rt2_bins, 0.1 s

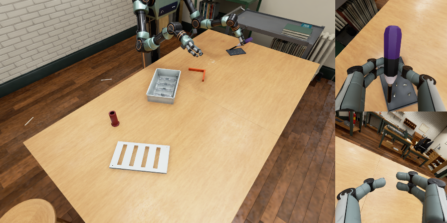R 701 -400 305, 92 -14 -36, 6 -87 49, 20, tips 0 -19 129, 12 18 131, -12 18 131. L 674 336 88, 42 40 -81, 53 -84 -13, 24, tips 0 21 145, 12 -20 146, -12 -20 146. Base. Camera 1202 -1273 877, -45 52 -72, 76 65 -1

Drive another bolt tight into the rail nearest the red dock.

0 128 128 128 128 128 128 216 128 128 128 128 128 128 128 128 128 126 127 128 128 128 128 236 128 128 128 128 128 128 128 128 128 128 128 128
